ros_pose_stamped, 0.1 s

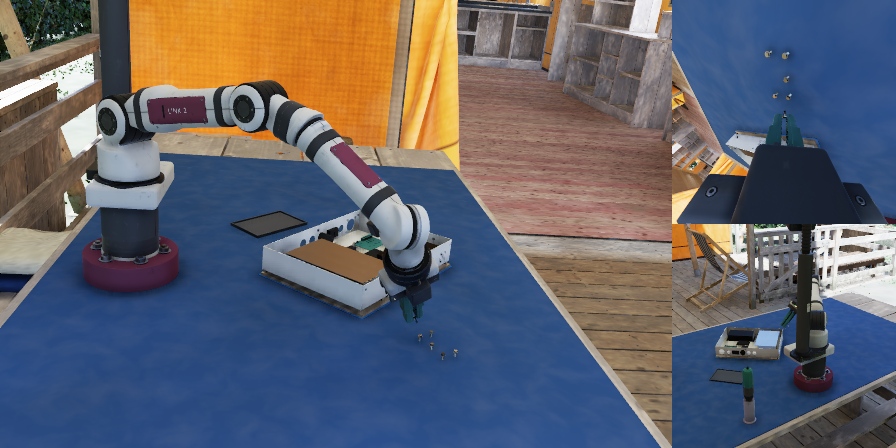R 493 -199 46, 23 54 -81, -88 -24 -41, 6. Camera 283 -1167 557, 7 93 -35, 100 -5 8
pose: {position: {x: 0.4935, y: -0.1990, z: 0.0459}, orientation: {x: -0.784, y: 0.538, z: 0.062, w: 0.303}}
gripper: {position: 0.0061}

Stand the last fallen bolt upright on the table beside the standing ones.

pose: {position: {x: 0.4942, y: -0.2088, z: 0.0452}, orientation: {x: -0.707, y: 0.610, z: 0.077, w: 0.349}}
gripper: {position: 0.0038}
